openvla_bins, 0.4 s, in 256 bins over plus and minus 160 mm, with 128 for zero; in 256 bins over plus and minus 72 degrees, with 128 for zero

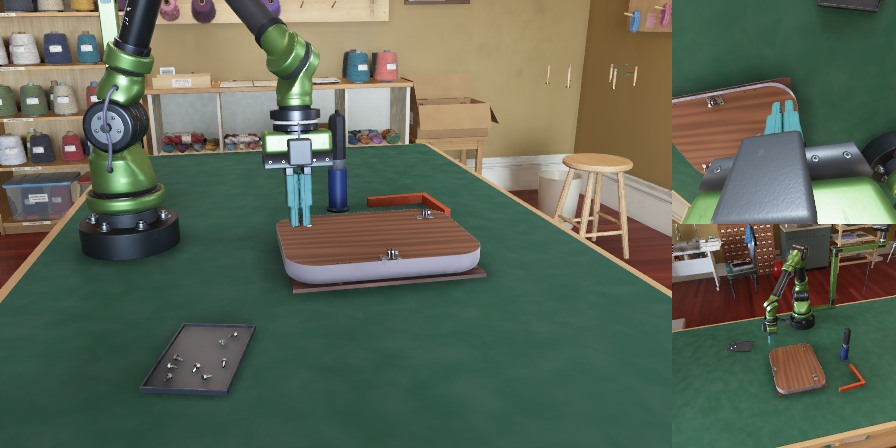R -53 -12 878, 3 97 23, -98 7 -17, 5. Camera 375, -1 -95 -32

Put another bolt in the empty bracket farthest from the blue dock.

106 153 63 120 159 138 25
